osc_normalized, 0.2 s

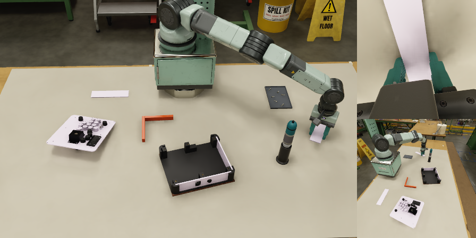R 336 534 13, 0 0 -100, 50 87 0, 43. Camera 1419 -57 1168, -71 2 -70, 2 100 0

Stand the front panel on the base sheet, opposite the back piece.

[-0.002, -0.009, 0.087, 0.000, 0.000, 0.000, 0.24]
